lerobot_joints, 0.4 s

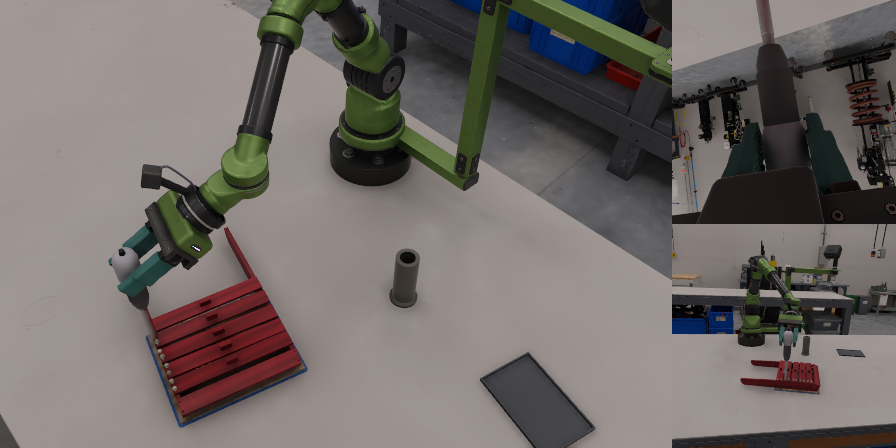R joints -5 29 22 99 -108 46 -83, 581 113 204, 83 -22 -51, 25 97 -1, 39. Camera 744 731 910, -45 -51 -73, -75 67 0
{"j1.pos": -5.2, "j2.pos": 28.8, "j3.pos": 21.9, "j4.pos": 99.4, "j5.pos": -107.8, "j6.pos": 45.6, "j7.pos": -83.1, "grip.pos": 42}

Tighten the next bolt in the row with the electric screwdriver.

{"j1.pos": -5.1, "j2.pos": 29.2, "j3.pos": 21.9, "j4.pos": 99.5, "j5.pos": -107.3, "j6.pos": 45.5, "j7.pos": -83.3, "grip.pos": 1}
